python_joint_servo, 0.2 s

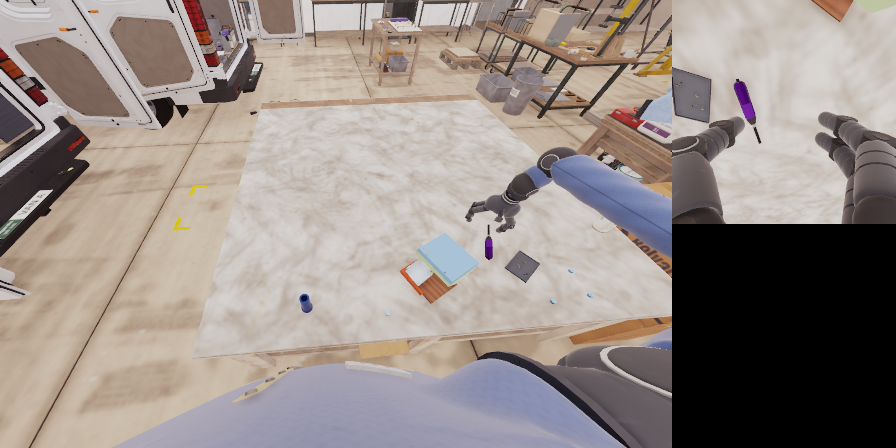R joints 35 71 -41 92 -76 -23 49, 693 -687 201, 19 -8 -98, 62 78 5, 96, tips 0 -64 177, 15 54 178, -15 55 178. Torso joints 904. Base. Head -4 51. Camera 130 -16 953, 62 -4 -78, -7 -100 -1
arm.servo_j([0.606, 1.233, -0.711, 1.607, -1.329, -0.405, 0.853])
arm.gripper.move(0.096)
arm.move_thumb(0.000, -0.064, 0.177)
arm.move_index(0.015, 0.054, 0.178)
arm.move_middle(-0.015, 0.055, 0.178)
torso.move(0.904)
base.move(0.000, 0.000, 0.000)
head.move(-0.066, 0.896)

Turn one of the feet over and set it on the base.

arm.servo_j([0.732, 1.245, -0.844, 1.695, -1.384, -0.367, 1.050])
arm.gripper.move(0.078)
arm.move_thumb(0.000, -0.055, 0.177)
arm.move_index(0.015, 0.043, 0.173)
arm.move_middle(-0.015, 0.043, 0.173)
torso.move(0.906)
